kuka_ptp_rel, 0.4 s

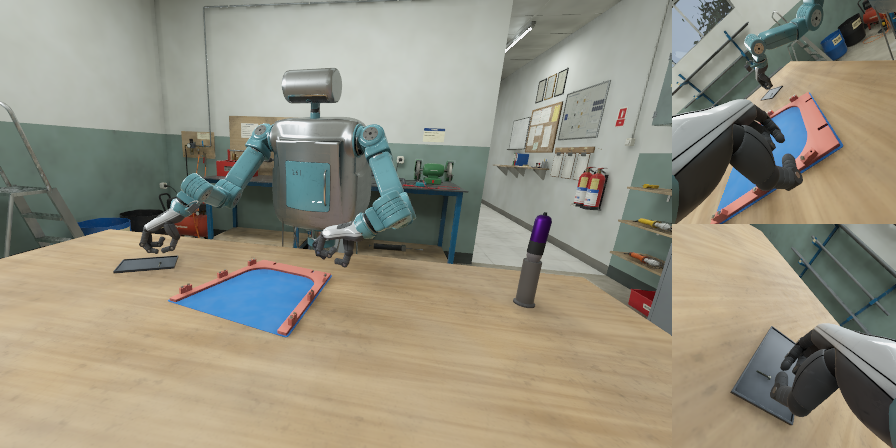R joints 48 9 -31 78 -9 -93 74, 626 -213 31, 7 5 -100, 64 -77 1, 0, tips 18 37 106, 19 58 108, 7 43 74. L joints 41 30 -2 74 80 -100 -71, 510 280 65, -4 -26 -96, -20 95 -25, 11, tips 17 -28 106, 17 -65 108, 6 -44 74. Torso joints 249. Base. Camera 1187 598 353, -89 -40 -24, -42 91 4

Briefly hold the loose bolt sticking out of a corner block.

L: GRIP(0.0)
L: SET_thumb({thumb_x 1.2, thumb_y -9.9, thumb_z -4.6})
L: SET_index({index_x 2.0, index_y 13.4, index_z -6.1})
L: SET_middle({middle_x -0.3, middle_y 0.8, middle_z -3.2})
